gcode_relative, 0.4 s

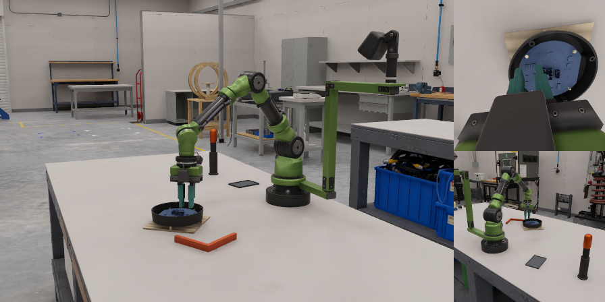R 452 126 78, 3 4 -100, 82 -57 0, 21. Camera 932 1552 513, -39 -90 -17, -92 40 0

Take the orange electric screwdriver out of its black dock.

G91 G1 X-34.6 Y-64.0 Z36.6 A-0.6 B1.1 C-12.1 S62.1
